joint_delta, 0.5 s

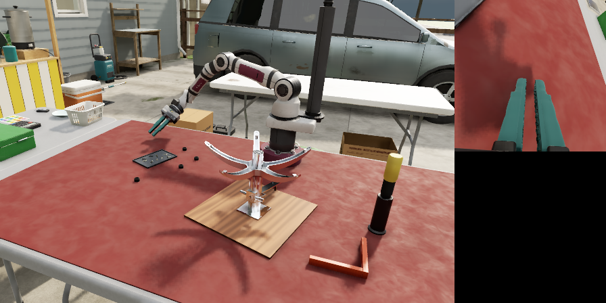R joints 105 71 66 53 70 -2, 50 -576 39, 75 -36 -55, -9 -88 46, 10. Camera 1217 218 557, -86 -32 -40, -36 93 3

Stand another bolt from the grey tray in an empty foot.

R400438519338455286500
